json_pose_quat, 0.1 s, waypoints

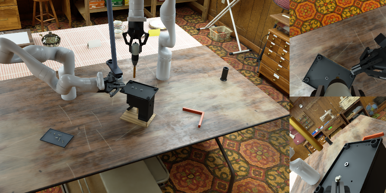R 404 -116 250, -9 95 -29, 78 -11 -62, 2. L 407 -41 456, 27 -10 -96, -34 -94 1, 36. Camera 1738 -633 1211, -73 36 -58, 41 91 5
{"right": {"position": [0.404, -0.116, 0.250], "rotation": [0.552, -0.712, -0.373, -0.223], "gripper": 0.002}, "left": {"position": [0.407, -0.041, 0.456], "rotation": [0.028, 0.974, -0.172, 0.144], "gripper": 0.036}}

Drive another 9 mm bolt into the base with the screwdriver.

{"right": {"position": [0.399, -0.072, 0.248], "rotation": [0.559, -0.646, -0.432, -0.290], "gripper": 0.000}, "left": {"position": [0.407, -0.041, 0.457], "gripper": 0.000}}
